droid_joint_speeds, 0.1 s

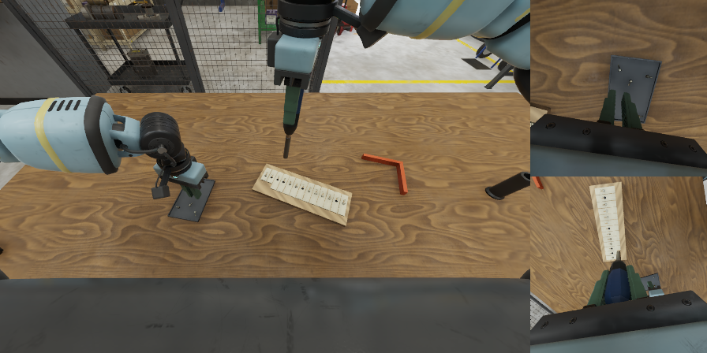R joints 135 19 -82 91 106 -103 2, 488 -50 1063, 0 0 -100, -96 29 0, 28. L joints 126 44 -112 113 -90 73 -130, 453 205 816, -6 0 -100, 29 96 -1, 12. Torso joints 372. Base. Head 0 55. Camera 199 0 1263, 57 0 -82, 0 -100 0

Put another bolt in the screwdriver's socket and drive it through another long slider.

[0.00, 0.01, 0.00, 0.00, 0.00, 0.00, -0.01, 1.00, -0.12, 0.08, -0.08, 0.05, -0.26, -0.13, -0.23, 0.89, 0.000, 0.000, 0.000, 0.00, 0.00, 0.00]
